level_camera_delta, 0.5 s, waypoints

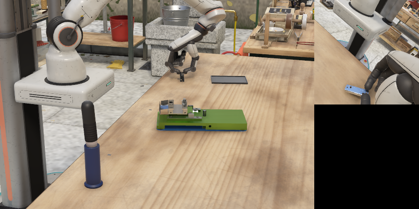R 102 634 2120, 0 99 -12, -100 0 2, 2, tips 24 48 155, 26 81 157, 9 62 101, -14 58 90, -30 56 82. Base. Camera 1415, 0 34 94, 100 0 0

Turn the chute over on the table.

R500473497517500501498t500502499i500498499m500500500r500499501l500500500 B500500500
